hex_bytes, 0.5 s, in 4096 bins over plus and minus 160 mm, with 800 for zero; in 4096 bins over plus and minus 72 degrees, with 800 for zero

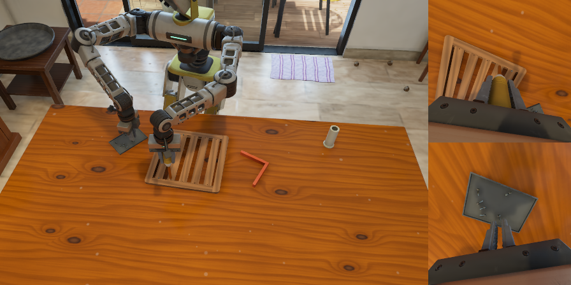R -360 1131 980, 0 100 -1, 25 1 97, 10. L -175 1021 770, 0 100 -2, -100 0 -2, 31. Base. Camera 1171, 0 77 64, 100 0 0

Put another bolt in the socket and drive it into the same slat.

800800800800800800E817EB7F27CD806800800CE7800800800
